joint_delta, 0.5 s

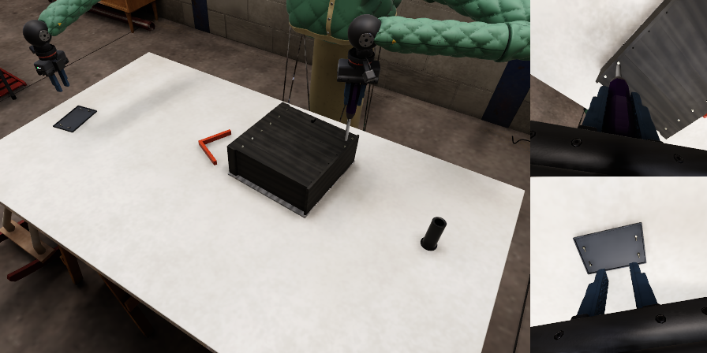R joints 74 64 -87 64 -88 78 78, 820 -739 900, -1 7 -100, -98 -19 0, 29. L joints 79 71 -81 134 87 -92 -91, 551 311 1066, 0 0 -100, 43 -90 0, 27. Torso joints 747. Base. Camera 1524 628 1758, -59 -38 -71, -54 84 0

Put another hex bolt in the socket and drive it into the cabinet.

R434505516477579472452479 L500500500499501500499490 B500500500
